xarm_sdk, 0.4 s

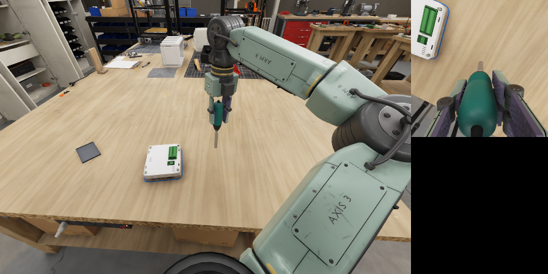R 708 -17 243, 0 3 -100, 49 -87 -2, 33. Base. Camera 241 4 565, 75 3 -66, 5 -100 0
arm.set_servo_cartesian([708.3, -17.0, 243.4, -178.7, -0.8, 29.6])
arm.set_gripper_position(233)
base.move(0.0, 0.0, 0.0)

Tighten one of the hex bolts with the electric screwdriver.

arm.set_servo_cartesian([738.6, 74.1, 235.6, -178.9, -1.3, 29.7])
arm.set_gripper_position(0)
